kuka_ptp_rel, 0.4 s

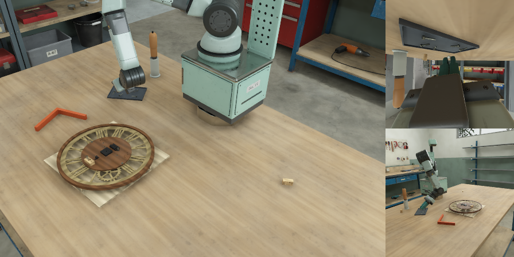R joints 55 69 22 128 -117 79 -9, 202 -370 47, -27 -76 -59, 96 -20 -18, 6. Camera 889 698 791, -57 -54 -62, -70 71 2

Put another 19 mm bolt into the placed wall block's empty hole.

PTP_REL {A1 1.17, A2 -2.99, A3 9.73, A4 -6.42, A5 19.80, A6 -4.00, A7 -7.03}
GRIP(0.2)
